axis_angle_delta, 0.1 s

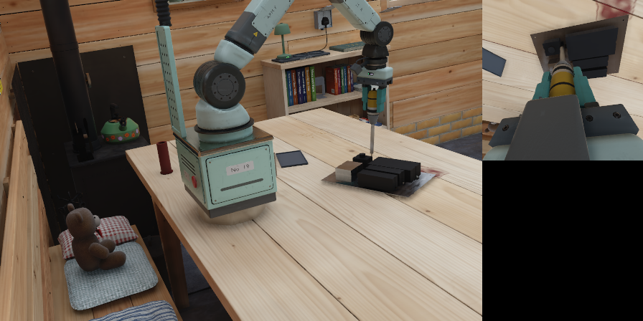R 494 -10 218, -4 6 -100, 44 -90 -7, 36. Camera -417 -1296 622, 32 89 -33, 92 -37 -11

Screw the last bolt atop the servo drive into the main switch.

position: -0.2 0.1 -0.8; rotation: -0.98 -0.01 -0.18 0.1; gripper: 0.0
